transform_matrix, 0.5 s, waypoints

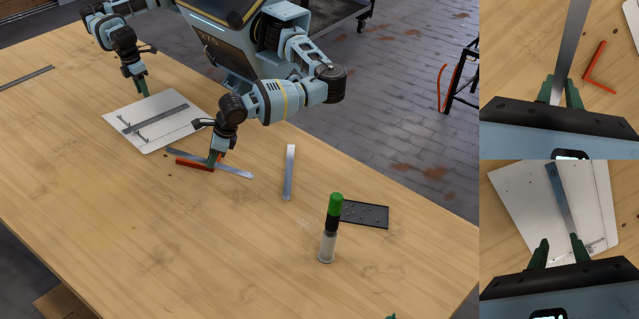R 417 -73 865, -11 24 -96, 24 95 21, 42. L 529 385 884, 17 -25 -95, -78 -63 2, 24. Base. Camera 1495 1372 2036, -57 -52 -64, -69 73 3
right matrix: -0.964 0.243 -0.112 0.417 0.210 0.947 0.244 -0.073 0.165 0.212 -0.963 0.865; gripper: 0.042
left matrix: 0.604 -0.779 0.168 0.529 -0.740 -0.626 -0.247 0.385 0.298 0.025 -0.954 0.884; gripper: 0.024
base: 0.000 0.000 0.000

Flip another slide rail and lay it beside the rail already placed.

right matrix: -0.844 0.498 -0.199 0.454 0.272 0.718 0.641 -0.083 0.462 0.487 -0.741 0.899
left matrix: 0.255 -0.925 0.283 0.449 -0.695 -0.379 -0.611 0.277 0.672 -0.041 -0.739 0.945; gripper: 0.002
